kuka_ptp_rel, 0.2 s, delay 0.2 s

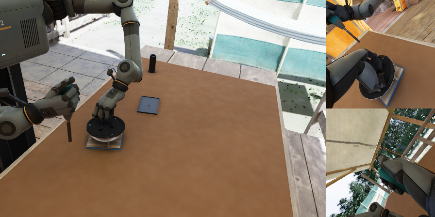R joints 5 58 -31 122 34 23 111, 517 -105 1084, -1 95 32, 98 -4 17, 0, tips 69 94 78, 24 36 85, 6 25 70, -12 22 62. L joints 86 61 -116 97 -24 33 90, 479 61 834, -4 -6 -100, 4 100 -6, 3, tips 17 -32 108, 25 -60 109, 6 -44 75, -13 -40 67. Torso joints 617. Base. Camera 1046 -617 1478, -35 76 -55, 87 48 10

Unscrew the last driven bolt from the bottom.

L: PTP_REL {A1 -0.20, A2 -2.60, A3 0.79, A4 -3.93, A5 -0.53, A6 6.60, A7 -4.99}
